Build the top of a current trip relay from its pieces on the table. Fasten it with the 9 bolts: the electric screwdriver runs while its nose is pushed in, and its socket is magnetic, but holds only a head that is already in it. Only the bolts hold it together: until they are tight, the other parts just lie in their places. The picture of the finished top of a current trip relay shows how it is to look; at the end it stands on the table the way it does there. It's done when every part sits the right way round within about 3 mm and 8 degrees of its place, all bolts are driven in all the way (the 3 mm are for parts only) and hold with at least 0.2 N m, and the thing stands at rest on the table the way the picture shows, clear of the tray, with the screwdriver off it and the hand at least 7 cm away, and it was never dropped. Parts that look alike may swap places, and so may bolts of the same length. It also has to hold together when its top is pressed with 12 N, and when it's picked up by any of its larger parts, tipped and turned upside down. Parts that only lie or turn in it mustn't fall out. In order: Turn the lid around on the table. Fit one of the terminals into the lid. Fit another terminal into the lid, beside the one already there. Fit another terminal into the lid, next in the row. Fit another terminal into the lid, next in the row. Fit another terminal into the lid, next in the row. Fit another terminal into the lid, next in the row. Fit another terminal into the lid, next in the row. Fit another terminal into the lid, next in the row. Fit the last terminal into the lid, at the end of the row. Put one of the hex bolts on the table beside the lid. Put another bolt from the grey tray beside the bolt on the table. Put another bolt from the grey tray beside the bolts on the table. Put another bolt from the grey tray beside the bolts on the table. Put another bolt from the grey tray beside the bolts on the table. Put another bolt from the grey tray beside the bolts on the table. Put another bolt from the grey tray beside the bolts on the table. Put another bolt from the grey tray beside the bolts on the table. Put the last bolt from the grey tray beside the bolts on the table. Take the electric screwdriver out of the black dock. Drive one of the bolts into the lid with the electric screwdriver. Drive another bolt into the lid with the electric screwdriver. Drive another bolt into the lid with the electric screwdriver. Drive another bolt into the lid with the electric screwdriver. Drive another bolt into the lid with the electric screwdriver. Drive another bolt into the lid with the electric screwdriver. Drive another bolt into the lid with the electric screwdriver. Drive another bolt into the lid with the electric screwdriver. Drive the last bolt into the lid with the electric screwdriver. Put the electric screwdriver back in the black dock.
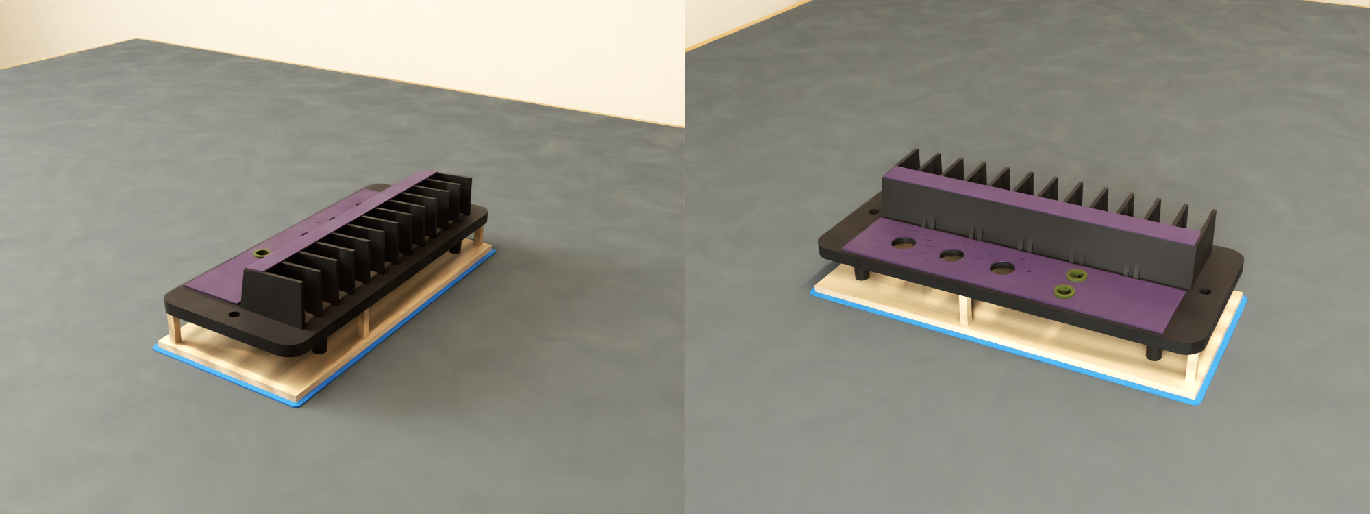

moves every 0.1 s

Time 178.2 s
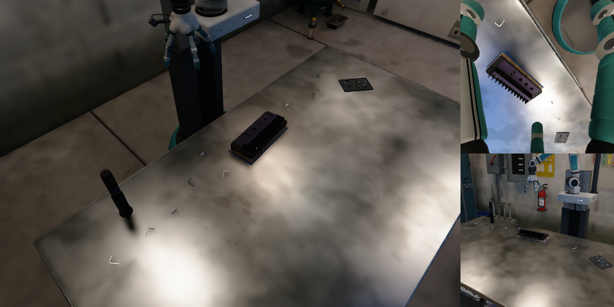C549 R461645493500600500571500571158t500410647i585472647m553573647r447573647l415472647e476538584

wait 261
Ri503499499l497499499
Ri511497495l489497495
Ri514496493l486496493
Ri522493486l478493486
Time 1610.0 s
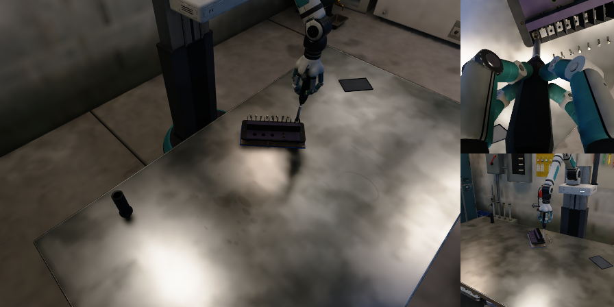C549 R571688493497600495477504597026t500478643i517494643m508517643r484517644l477491644e519554547

R516505544481486514500
R518509550479483515500
R514515553478483515500l536515472
R508522557477483515500i468511474
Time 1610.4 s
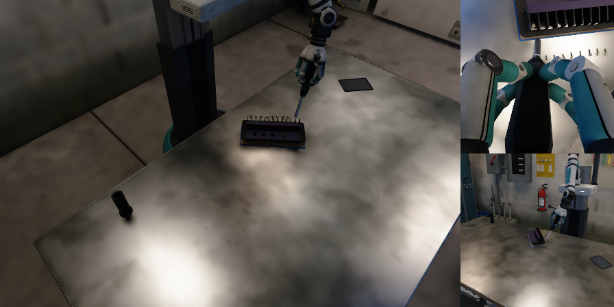C549 R578693515481589459450527582026t500478643i517495643m508517643r484517644l477491644e531555564

R504527561477483516500
R501530563477482516500
R496536561476482516500m485470474
R491539556476483516500
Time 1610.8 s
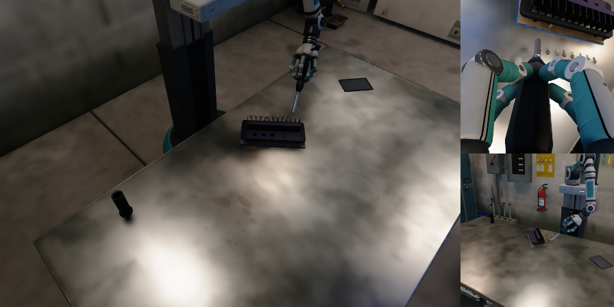C549 R578705537478568430427537558026t500478643i517495643m508517643r484517644l477491644e547570586

R487540552477483516500
R485538547478483515500
R484535538482486513500l536515471
R486531526486489510500r519467471
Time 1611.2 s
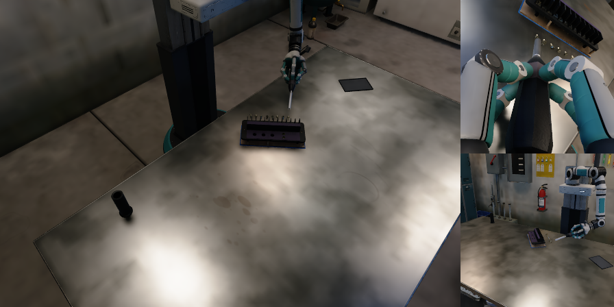C549 R572722557487535407408532525026t500478643i516495643m508517643r484517644l477491644e555598610

R490523511491493506500
R494515501496497503500
R497507497
R498503496
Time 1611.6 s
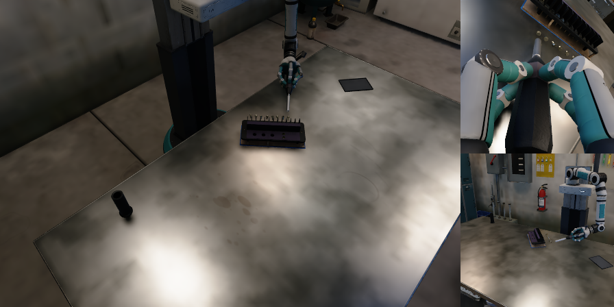C549 R570728558490528405406529519026t500478643i516495643m508517643r484517644l477491644e554611614

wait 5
Rt500524483
hold
hold
hold
Ri469511475l536516471
hold
hold
hold
hold
Rm486469474
hold
hold
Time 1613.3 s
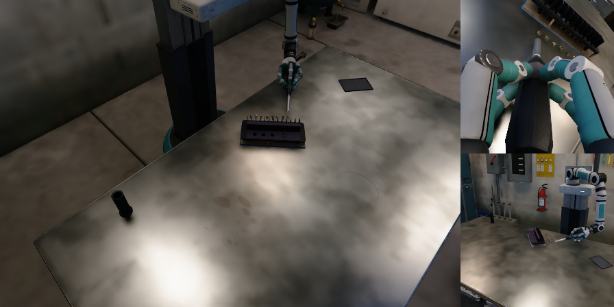C549 R570728558490529405406529519026t500478643i516494643m508517643r484517644l477491644e554611613

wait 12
Rl536516470
hold
hold
hold
hold
hold
hold
Ri469511476
hold
R499499500t499524483
R499500500t499524483
R499501500t499524483
R499502500t499524483l537516470
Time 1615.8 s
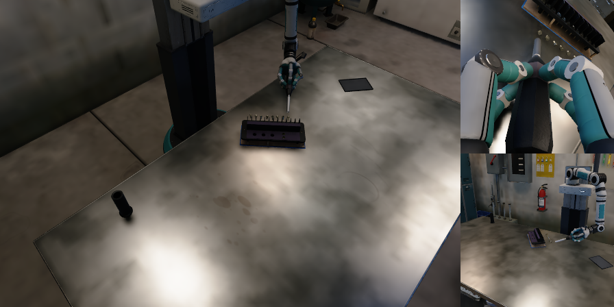C549 R570729558490529405406529519026t500478643i516494643m508517643r484517644l477491644e554611613

R499502499t499524483
R499501499
hold
R499499500
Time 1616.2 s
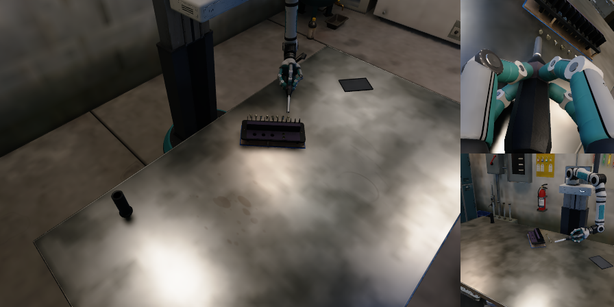C549 R570730557490528405406529519026t500479643i516494643m508517643r484517644l477491645e554613613

Rt499524483
R499499500t499524483i470511476
Rt499524483r519467470
Rt499524483
Rt499524483
Rt499524483
Rt499524483l537516469
Rt499524483
Rt499524483
Rt499524483
Rt499524484i470511477
Rt499524484
Rt499524484
Rt499524484
Rt499524484m486469475
Rt499524484
Rt499524484
Rt499524484
Rt499524484r519466470
Rt499524484
Rt499524484
Rt499524484
Rt499524484
Rt499524484
Rt499524484
Rt499524484
Rt499524484
Rt499524484i471511478
Rt499524484
Rt499524484
Rt499524484
Rt499524484
Rt499524484
R499498499t499524484m487469475
R499495496502500499500t499524484l537517468
R498491491503500499500t499524484r519466469
